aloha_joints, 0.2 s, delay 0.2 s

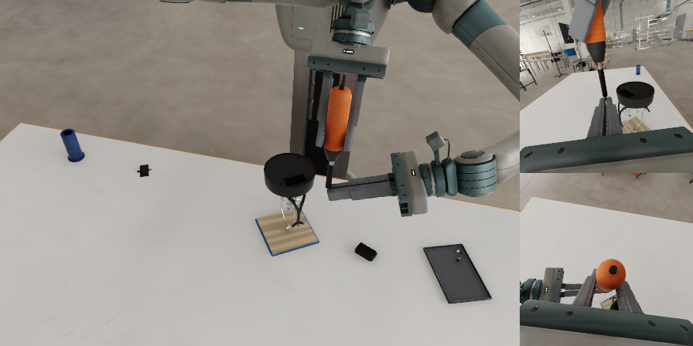R joints 107 6 -89 98 -108 91 -88, 651 91 1128, 57 0 -82, 0 -100 0, 36. L joints 54 51 -60 100 -50 41 -66, 635 103 991, 17 -95 -26, -98 -18 0, 3. Torso joints 693. Base. Camera 1274 125 1626, -71 -19 -68, -26 97 -1
[0.946, 0.884, -1.052, 1.744, -0.874, 0.721, -1.144, 0.02, 1.869, 0.098, -1.561, 1.710, -1.883, 1.591, -1.537, 0.28, 0.693, 0.000, 0.000, 0.000]

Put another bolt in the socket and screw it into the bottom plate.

[0.774, 0.821, -0.887, 1.686, -0.702, 0.752, -1.367, 0.04, 1.871, 0.098, -1.560, 1.710, -1.881, 1.592, -1.538, 0.21, 0.693, 0.000, 0.000, 0.000]
